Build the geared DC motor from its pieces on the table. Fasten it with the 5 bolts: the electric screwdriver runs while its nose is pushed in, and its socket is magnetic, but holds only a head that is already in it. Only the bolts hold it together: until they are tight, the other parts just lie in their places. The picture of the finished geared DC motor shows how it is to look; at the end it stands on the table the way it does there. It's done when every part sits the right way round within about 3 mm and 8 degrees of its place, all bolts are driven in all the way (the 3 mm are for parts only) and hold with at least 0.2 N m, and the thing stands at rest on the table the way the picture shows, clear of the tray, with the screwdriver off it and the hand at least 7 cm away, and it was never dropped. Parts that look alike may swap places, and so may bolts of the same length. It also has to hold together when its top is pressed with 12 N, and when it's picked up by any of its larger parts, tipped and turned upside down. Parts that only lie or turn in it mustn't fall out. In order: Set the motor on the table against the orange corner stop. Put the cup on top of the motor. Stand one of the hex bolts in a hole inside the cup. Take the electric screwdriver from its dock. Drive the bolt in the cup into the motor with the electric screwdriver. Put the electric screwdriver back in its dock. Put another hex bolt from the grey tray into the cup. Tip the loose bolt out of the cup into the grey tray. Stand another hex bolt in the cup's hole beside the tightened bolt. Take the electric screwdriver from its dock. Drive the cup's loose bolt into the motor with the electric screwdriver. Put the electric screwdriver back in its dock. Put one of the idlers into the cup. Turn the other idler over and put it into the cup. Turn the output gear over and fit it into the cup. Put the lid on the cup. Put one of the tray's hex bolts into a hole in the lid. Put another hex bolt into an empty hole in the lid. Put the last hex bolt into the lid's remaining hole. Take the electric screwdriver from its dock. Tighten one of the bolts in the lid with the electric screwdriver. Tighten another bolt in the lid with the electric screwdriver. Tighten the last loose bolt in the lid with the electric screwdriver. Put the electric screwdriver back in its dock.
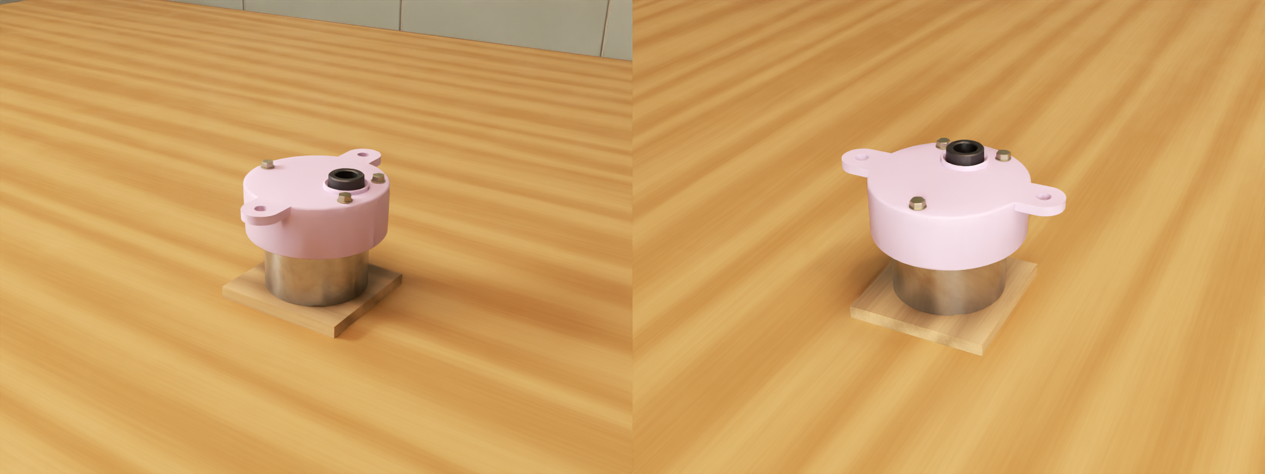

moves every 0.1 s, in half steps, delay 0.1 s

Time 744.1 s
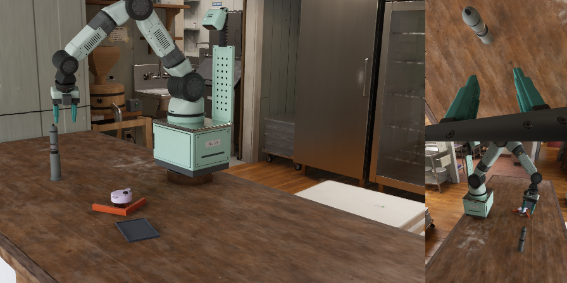C513 R362587691488595527591500541052e430481697

R437490567473522490500
R442498562473520490500
R450508553477518493500
R466518538482514496500
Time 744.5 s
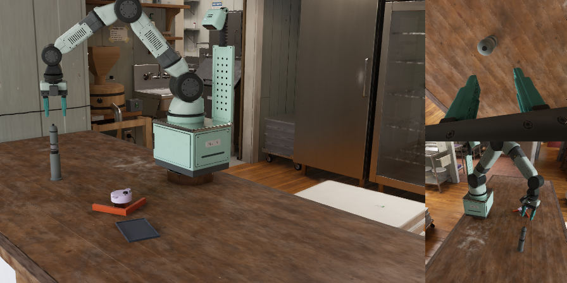C513 R349584704497599510597500526052e420484709

R481528523488510498500
R494524507494504499500
R500516502
R500506502
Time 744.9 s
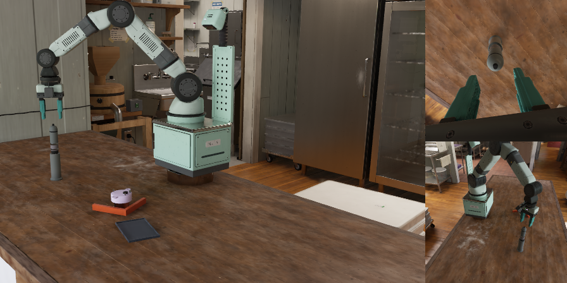C513 R344589709500600500598500519052e414488715

hold
R500500500
hold
hold
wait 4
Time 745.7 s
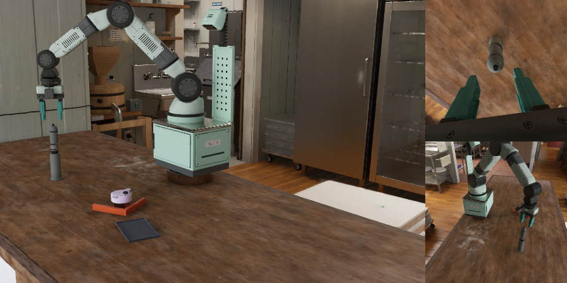C513 R344590709500600500598500519052e414488715

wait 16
R500504502
R499510504
R500524510500502502500
R499542516e486514497
R498560512
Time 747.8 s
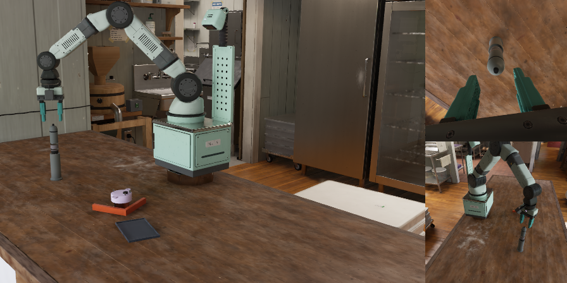C513 R344592710499600500598500519052e413489715

R498570502
R500572500
R502568500
R502552502
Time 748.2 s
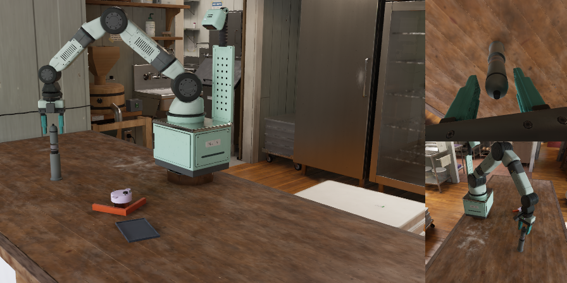C513 R344606712499600500598501518052e407495714

R502536500
R500520500
R498510500
hold
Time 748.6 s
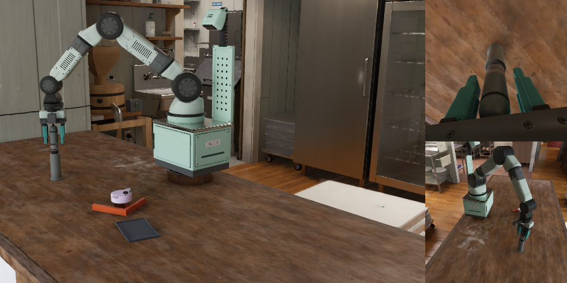C513 R344614712499600500598501518052e404499714

hold
R500500500500498500460
R500500500500498500460
R500500500500500500460
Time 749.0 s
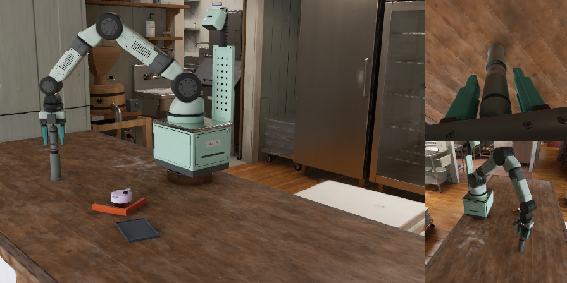C513 R344615712499600500598501519050e403499714

R500500500500502500465
hold
hold
hold
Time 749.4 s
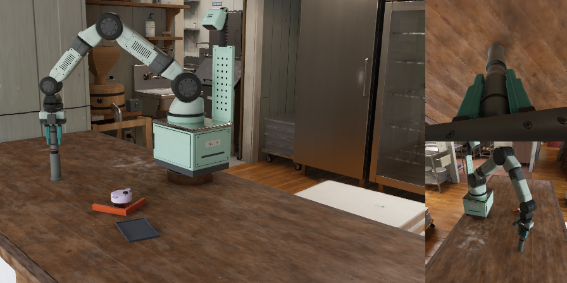C513 R344615712499600500598501518031e403499714

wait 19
R500496500
R500492500
R500476500
R498452500
R496428499
R496412497
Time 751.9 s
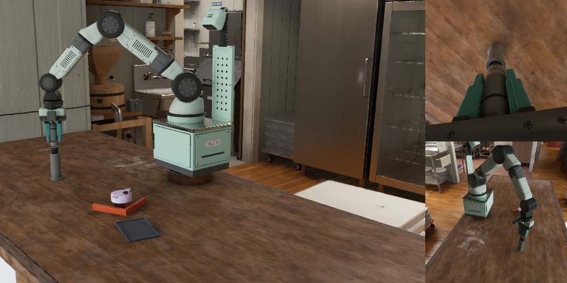C513 R344612712499600500598501518031e405497715

R499402496500498500500
R501398496
R511410486500494500500
R532428464500486500500
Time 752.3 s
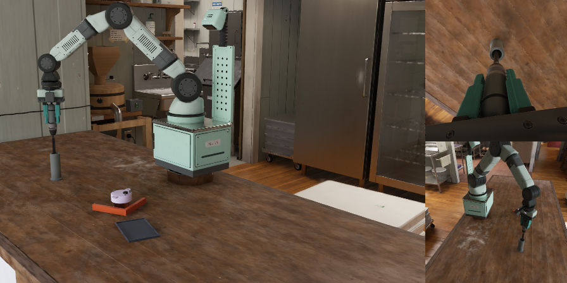C513 R344591711499600500598501519031e413489716

R553452439500478500500
R563472429500476500500
R567486430500478498500
R572494429500478498500
